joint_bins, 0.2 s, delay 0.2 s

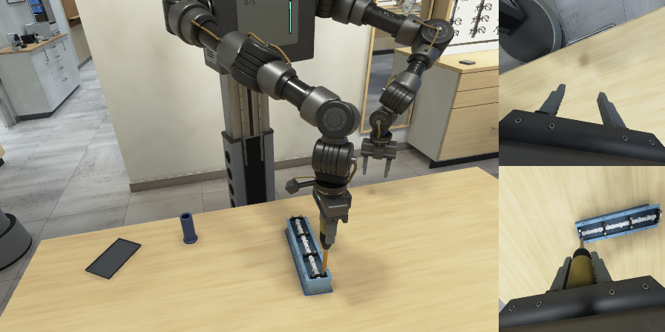R joints 78 -7 -121 24 -65 21 57, 653 -128 203, 0 0 -100, -95 31 0, 35. L joints 69 36 -117 102 -54 -25 105, 401 268 116, 0 0 -100, 73 68 0, 60. Torso joints 935. Base. Camera 1123 -507 744, -80 32 -51, 41 91 -7

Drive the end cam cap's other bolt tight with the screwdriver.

127 128 131 126 127 126 125 57 128 128 128 128 128 128 128 140 128 128 128 128
